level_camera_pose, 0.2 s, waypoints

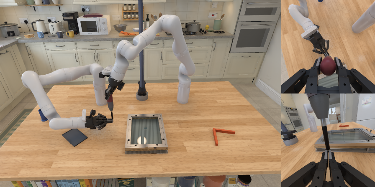R -214 724 861, 97 13 23, 21 14 -97, 2. L -192 528 863, -41 90 16, 34 -1 94, 34. Camera 798, -1 52 86, 100 2 0
R446681465597513523521514403002 L452632466459590516534499594034

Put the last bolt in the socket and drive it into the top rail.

R446681466599512511509513401000 L452632466457590508517500598000
